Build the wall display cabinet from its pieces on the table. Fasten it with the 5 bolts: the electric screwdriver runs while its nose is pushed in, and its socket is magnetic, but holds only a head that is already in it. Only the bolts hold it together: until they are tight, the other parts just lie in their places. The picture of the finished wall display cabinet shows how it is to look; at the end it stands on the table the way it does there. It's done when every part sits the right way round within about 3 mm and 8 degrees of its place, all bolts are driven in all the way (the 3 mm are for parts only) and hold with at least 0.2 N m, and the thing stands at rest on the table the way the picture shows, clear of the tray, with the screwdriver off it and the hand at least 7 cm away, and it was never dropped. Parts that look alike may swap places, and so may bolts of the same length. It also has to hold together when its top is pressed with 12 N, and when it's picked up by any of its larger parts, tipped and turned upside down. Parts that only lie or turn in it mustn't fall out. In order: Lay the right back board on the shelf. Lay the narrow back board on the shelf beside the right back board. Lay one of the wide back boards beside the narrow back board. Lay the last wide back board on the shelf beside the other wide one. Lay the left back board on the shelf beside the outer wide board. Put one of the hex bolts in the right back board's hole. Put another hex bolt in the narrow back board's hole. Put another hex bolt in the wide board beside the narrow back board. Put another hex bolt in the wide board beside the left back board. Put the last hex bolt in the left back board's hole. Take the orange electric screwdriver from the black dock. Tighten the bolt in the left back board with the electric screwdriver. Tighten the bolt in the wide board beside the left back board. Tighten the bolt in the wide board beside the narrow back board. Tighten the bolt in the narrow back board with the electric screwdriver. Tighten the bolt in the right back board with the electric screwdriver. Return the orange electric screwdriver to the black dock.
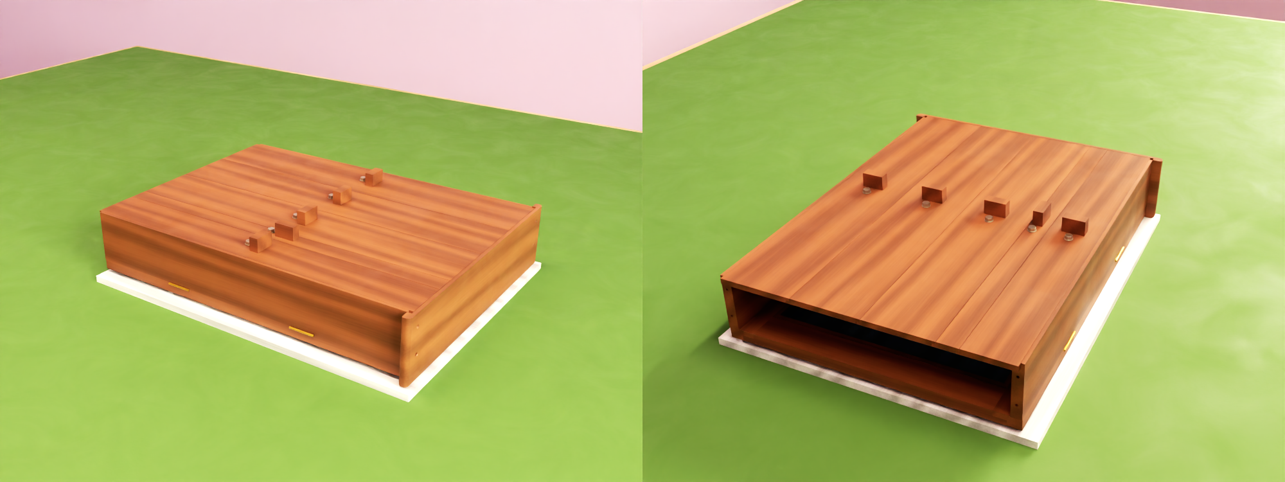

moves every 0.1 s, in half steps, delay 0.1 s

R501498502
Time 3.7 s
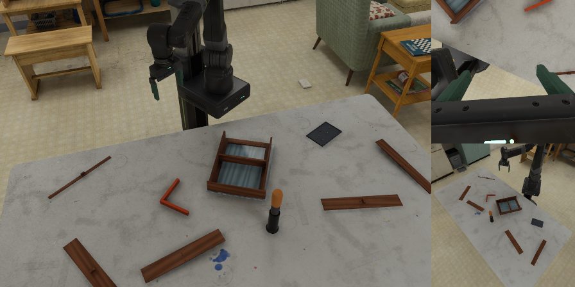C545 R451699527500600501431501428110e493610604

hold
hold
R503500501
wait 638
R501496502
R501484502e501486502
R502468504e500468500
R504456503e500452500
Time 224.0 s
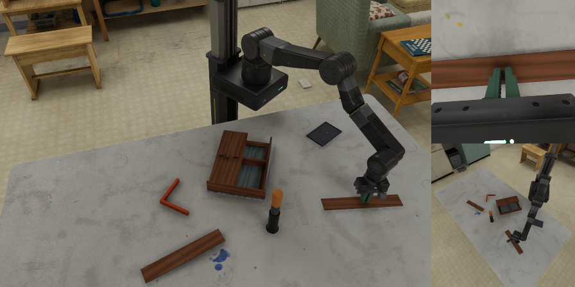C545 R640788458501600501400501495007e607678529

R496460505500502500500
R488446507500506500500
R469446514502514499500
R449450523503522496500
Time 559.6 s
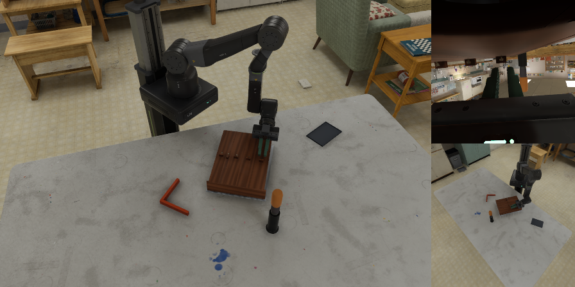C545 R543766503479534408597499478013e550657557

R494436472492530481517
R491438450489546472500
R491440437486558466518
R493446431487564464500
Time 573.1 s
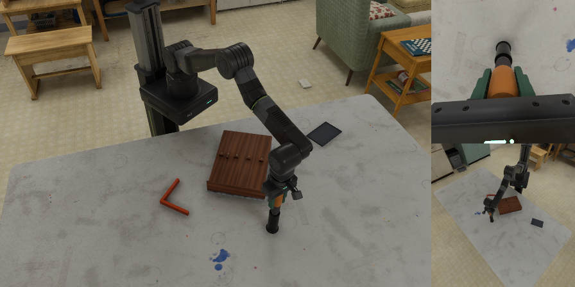C545 R547750431500600501415500448037e512655510

R498410501
R497408504
R498408505
R499412512
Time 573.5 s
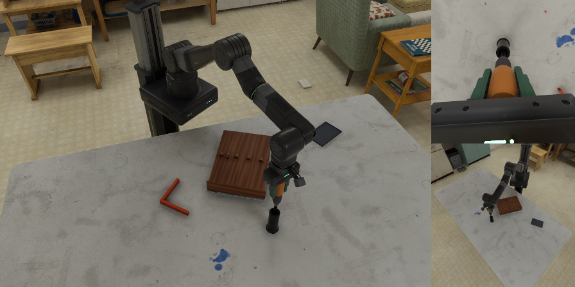C545 R547732431500600501415500448037e510648513

R498426535
R497440558500502500500
R495458584
R495476600500502500500
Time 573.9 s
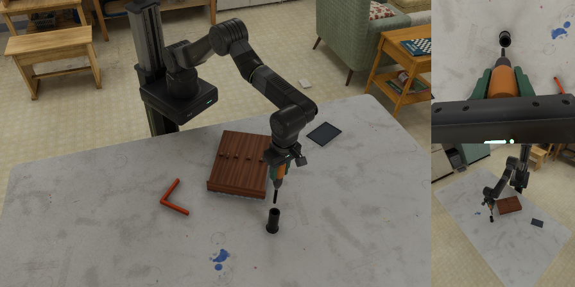C545 R546716437500600500414500448037e507636519

R494488608500504500500
R494494610
R493500613501502502500
R493506613501502502500
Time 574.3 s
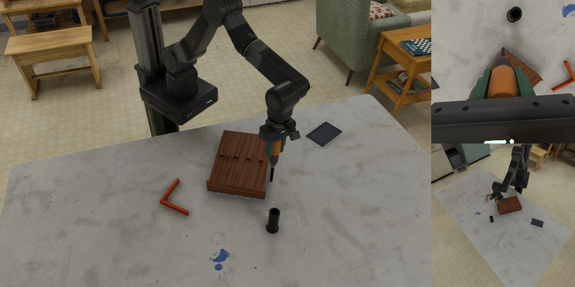C545 R545714457500600500413500450037e503619535

R494510610500502500500
R494514608502504499500
R494520603
R494524599
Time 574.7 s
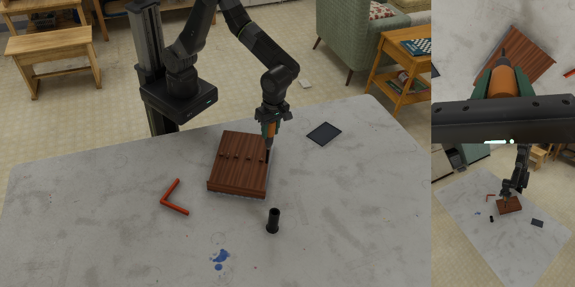C545 R544716481500600500412500452037e499609550

R494528585500502500500
R495528566
R497522540
R499514519
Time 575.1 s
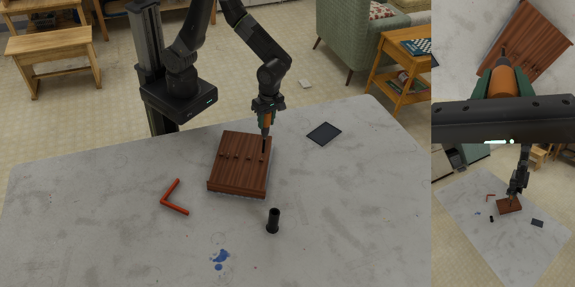C545 R543722501500600500412500453037e498605558

hold
R497498504
hold
hold
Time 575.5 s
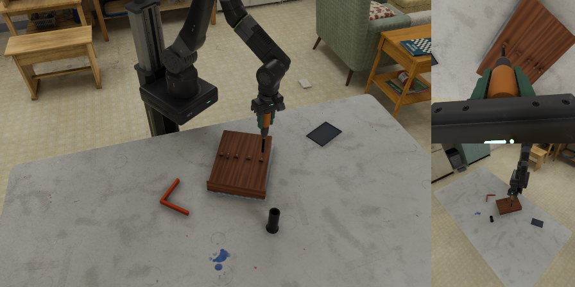C545 R543725504500600500412500453037e499605559

hold
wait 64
R498504501
R497514499
R496526500
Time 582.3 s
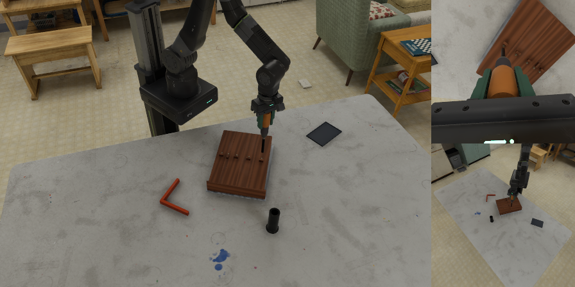C545 R543726505500600500412500453037e499606558

R497534499
R498532501
R498524501
R498514501
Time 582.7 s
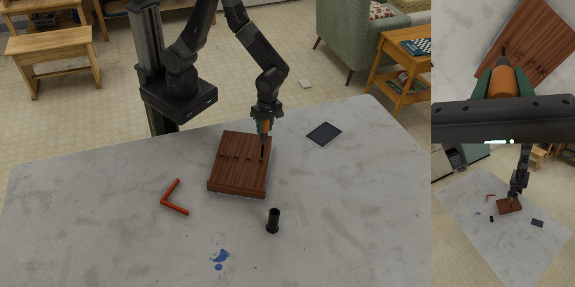C545 R542733504500600501412500453037e502608556

R498508501
R499506503
R499506503
R498506501
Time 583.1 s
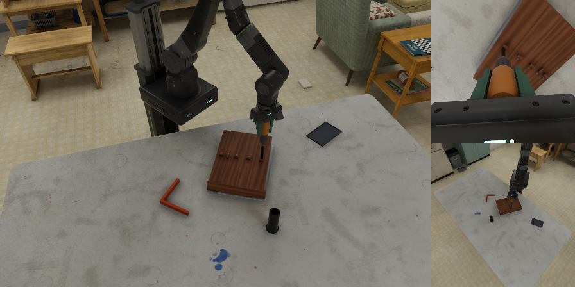C545 R542736504500600500412500453037e504609554

R498510501
hold
R498506501
hold
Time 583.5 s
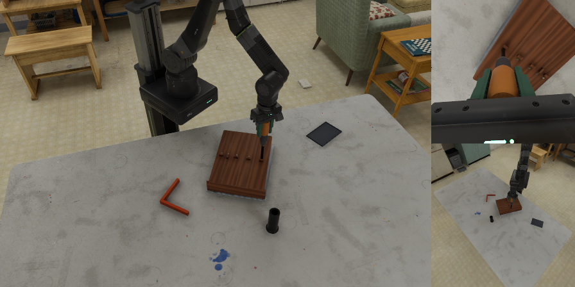C545 R543737504500600501412500453037e504610554

R498506501
hold
R499506503
hold
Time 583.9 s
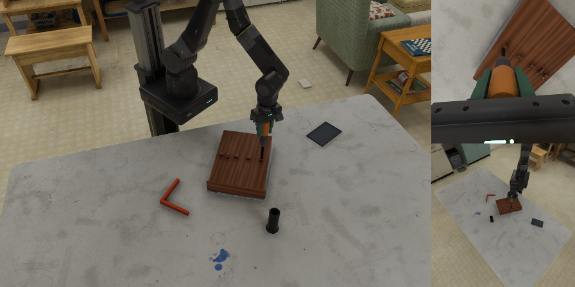C545 R543737504500600501412500453037e505610554

R498506501
hold
R498506501
hold
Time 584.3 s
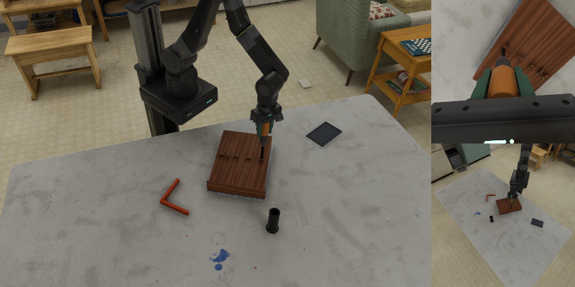C545 R543737504500600501412500453037e505610554

hold
R498508501
hold
hold
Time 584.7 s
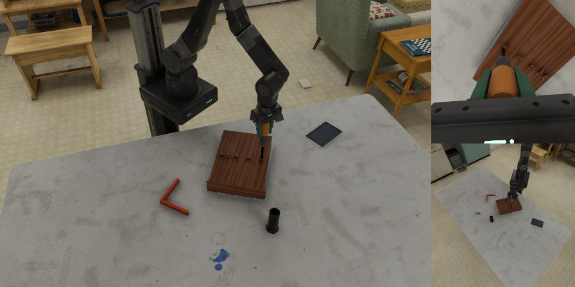C545 R543737504500600501412500453037e505610554

hold
hold
hold
hold
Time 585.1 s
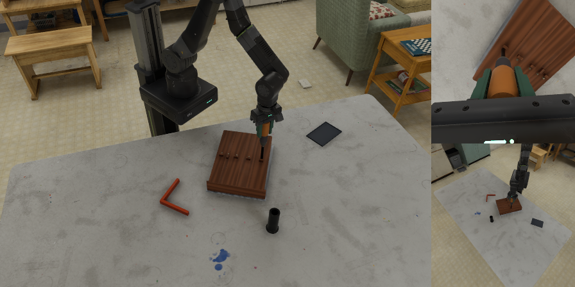C545 R543737504500600501412500453037e505610554

R496506502
hold
R498506501
hold
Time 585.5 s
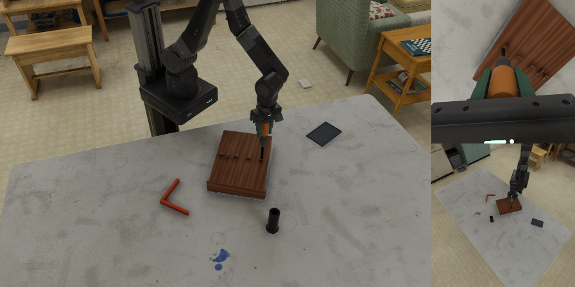C545 R542737504500600500412500453037e505610554

hold
R498506501
hold
R499506503
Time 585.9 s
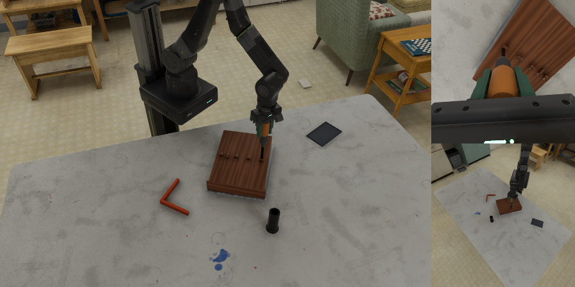C545 R542738504500600501412500453037e505610554

hold
R498506501
R498508501
hold
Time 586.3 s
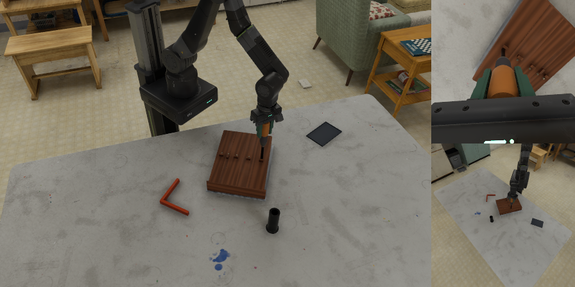C545 R543738504500600501412500453037e505610554

hold
hold
hold
R498506501500502500500
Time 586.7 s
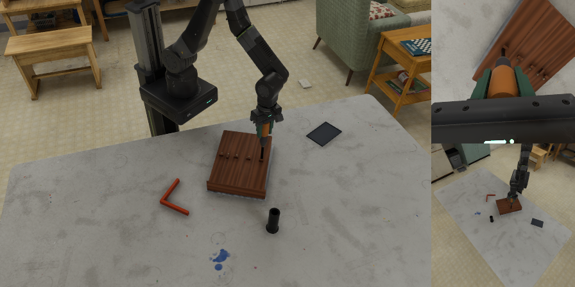C545 R543738504500600500412500453037e505610554

hold
hold
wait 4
R498500501
R496490502
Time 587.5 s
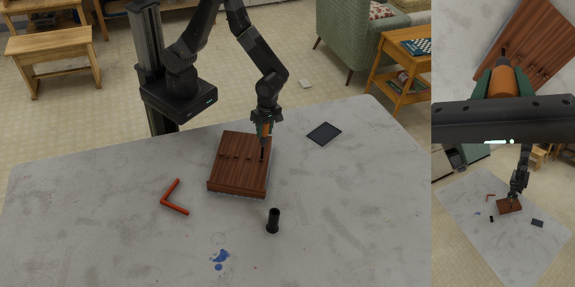C545 R543738504500600501412500453037e505610553

R496474502
R490464503
R474462507
R458474511
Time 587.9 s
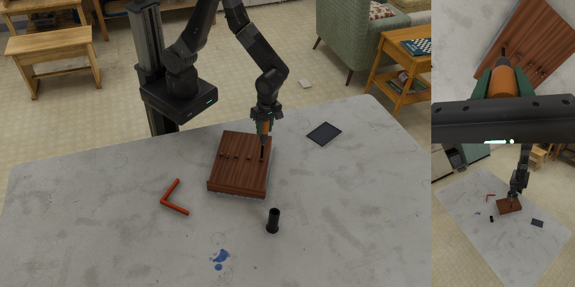C545 R542735504500600500411500453037e502608555

R446488513
R446498513
R462504509
R480506506
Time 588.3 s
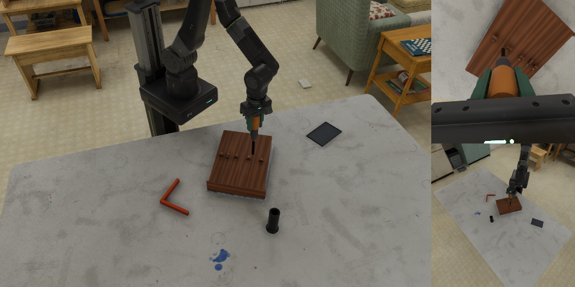C545 R532731507500600500412500453037e495604558

R495504503
hold
hold
hold
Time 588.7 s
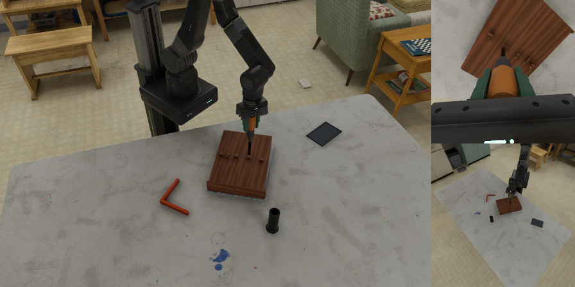C545 R529732507500600500411500453037e495604558

hold
R498496501
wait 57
R498500501
R498510501
R498516501
R498512501
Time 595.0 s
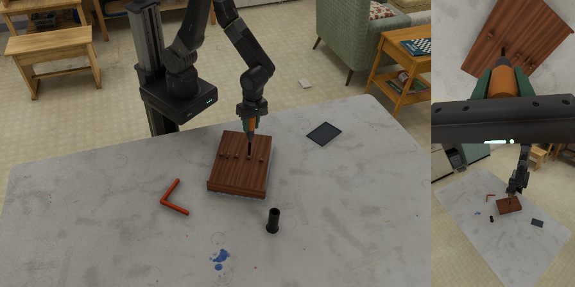C545 R529733507500600501411500453037e496604557

R498506501
R497504504
R499506503
R499510503
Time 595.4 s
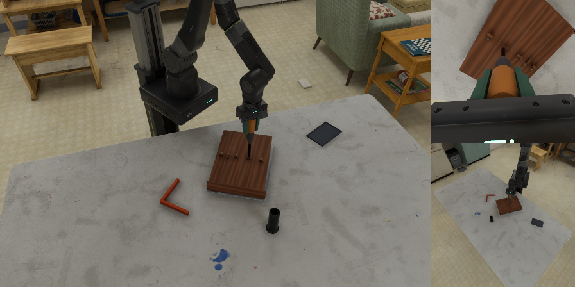C545 R529735507500600501411500453037e497605556

R498510501
R498510501
hold
R499506503
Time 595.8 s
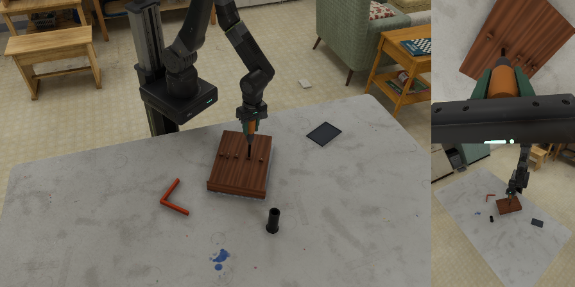C545 R529737507500600501412500453037e498606556

hold
R498506501
R498506501
hold
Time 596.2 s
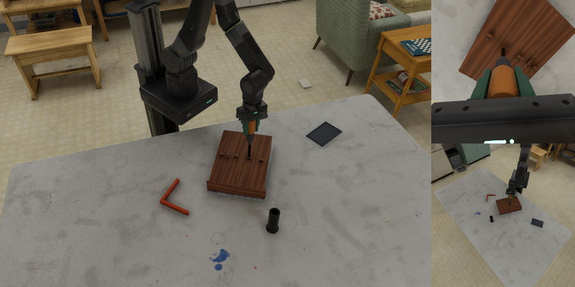C545 R529737507500600500412500453037e498606556

hold
R498506501
hold
R498506501
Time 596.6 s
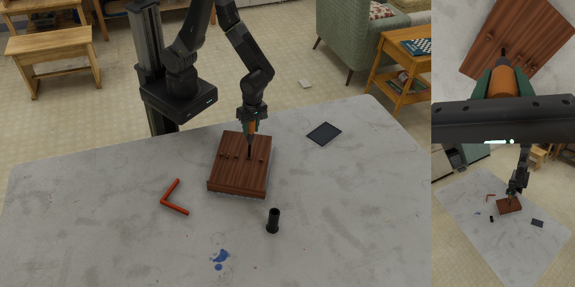C545 R529737507500600501412500453037e498606556

hold
R498508501
hold
hold
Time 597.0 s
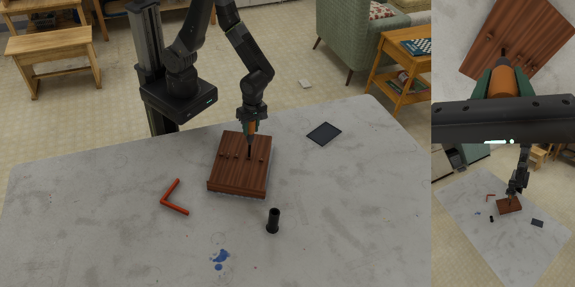C545 R529737507500600501412500453037e498606555

hold
hold
R499506503
hold
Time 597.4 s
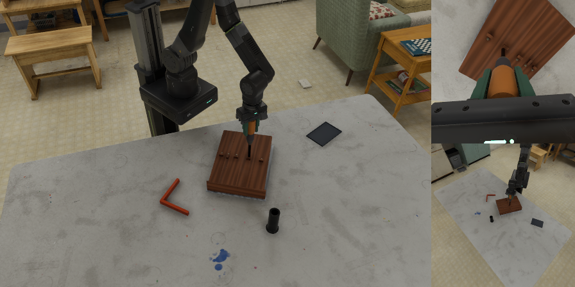C545 R529737507500600501412500453037e498606555

hold
R498506501
hold
hold
